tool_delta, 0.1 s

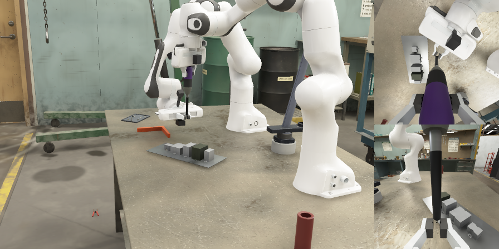R 2 462 1740, 40 0 -92, -92 1 -40, 9. L 10 269 1730, -2 100 1, 58 0 82, 37. Camera 1346, 0 27 96, 100 -1 0

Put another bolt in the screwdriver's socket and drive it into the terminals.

R501500490500500500501 L500499488500500500463
